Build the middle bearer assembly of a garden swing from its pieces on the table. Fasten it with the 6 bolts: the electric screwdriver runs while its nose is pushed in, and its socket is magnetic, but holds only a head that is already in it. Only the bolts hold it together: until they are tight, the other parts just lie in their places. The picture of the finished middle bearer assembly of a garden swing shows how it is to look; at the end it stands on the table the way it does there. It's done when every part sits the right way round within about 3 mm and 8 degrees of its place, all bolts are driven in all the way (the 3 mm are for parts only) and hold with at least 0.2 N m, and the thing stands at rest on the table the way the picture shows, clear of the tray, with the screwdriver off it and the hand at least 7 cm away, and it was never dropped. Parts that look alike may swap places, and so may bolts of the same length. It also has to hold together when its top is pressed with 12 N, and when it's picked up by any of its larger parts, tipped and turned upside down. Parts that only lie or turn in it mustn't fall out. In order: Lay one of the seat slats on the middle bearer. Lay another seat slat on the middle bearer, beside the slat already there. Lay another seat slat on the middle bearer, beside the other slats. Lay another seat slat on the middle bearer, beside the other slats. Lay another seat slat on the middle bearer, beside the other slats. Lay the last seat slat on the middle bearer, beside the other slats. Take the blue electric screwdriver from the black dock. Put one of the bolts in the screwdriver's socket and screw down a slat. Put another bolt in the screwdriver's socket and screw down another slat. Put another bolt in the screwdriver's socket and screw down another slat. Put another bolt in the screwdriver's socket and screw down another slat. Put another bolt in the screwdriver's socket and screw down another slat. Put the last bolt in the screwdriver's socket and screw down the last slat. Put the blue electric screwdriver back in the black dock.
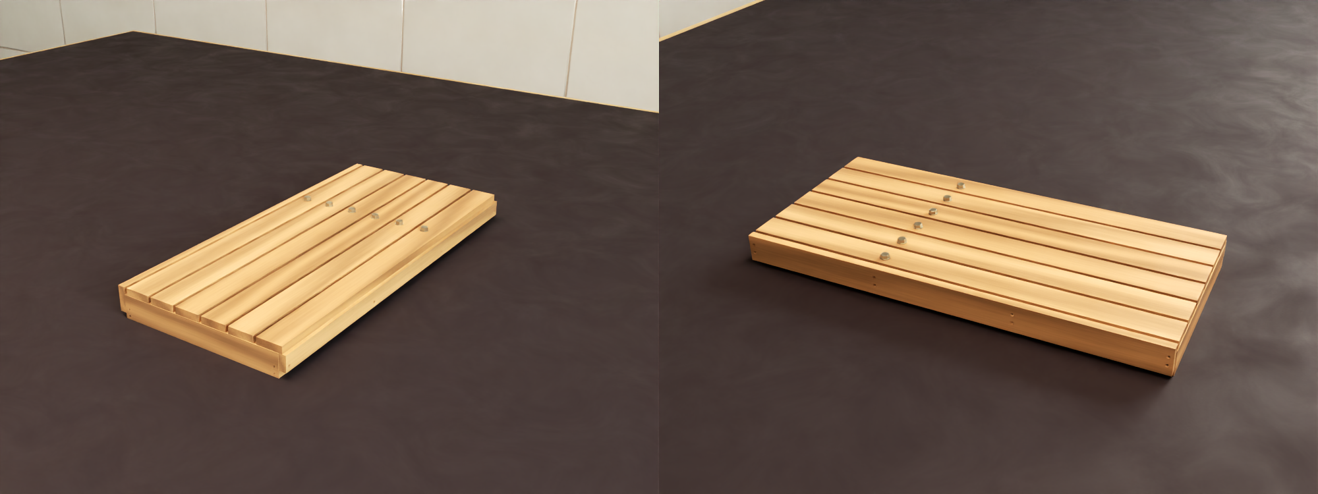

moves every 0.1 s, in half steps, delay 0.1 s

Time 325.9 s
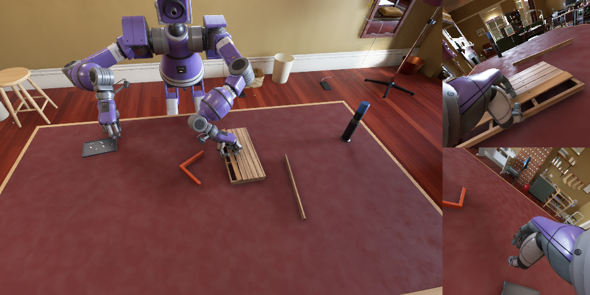C547 R394663422500600500515500401027t515526625i524568626m507568626r490540566e334635492 L513693419522596482403519483007t518468607i518437608m506455563r490456555e522622474

Lt500502500i500498500
Lt500504500i500497500m500500501r500501501
Lt499505500i499496500m500501505r500502505
Lm500502507
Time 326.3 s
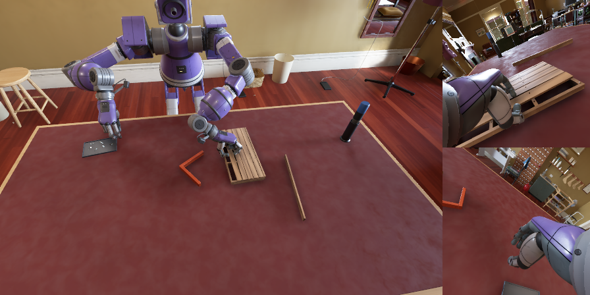C547 R394663422500600500515500401027t515526625i524568626m507568626r490540566e334635492 L513693419522596482403519483010t518470606i518435608m506455563r490457556e522622474

Lm500501507r500501505
Lm500500506r500501505
Lr500501505
hold
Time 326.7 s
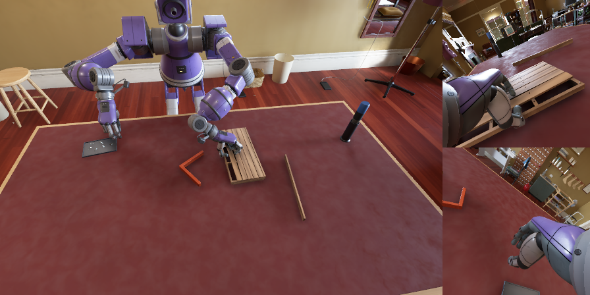C547 R394663422500600500515500401027t515526625i524568626m507568626r490540566e334635492 L513693419522596482403519483014t517474606i517432608m506457572r490459562e522622474

Lm500500501
Lr500500501
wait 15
L504500502
L508498501
